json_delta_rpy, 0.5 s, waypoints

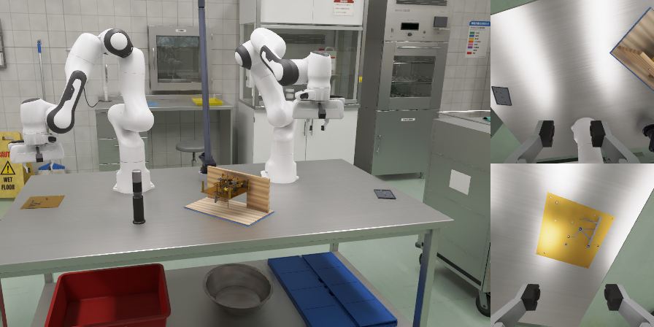R 155 -736 148, 1 1 -100, 24 -97 -1, 68. L 499 341 349, 0 1 -100, -23 -97 -1, 38. Camera 2079 -365 663, -93 25 -26, 25 97 2

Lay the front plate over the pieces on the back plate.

{"right": {"position": {"x": -17.7, "y": -12.0, "z": -34.0}, "rotation": {"roll": -0.2, "pitch": 0.5, "yaw": -3.7}}, "left": {"position": {"x": 0.0, "y": 0.0, "z": 0.1}}}
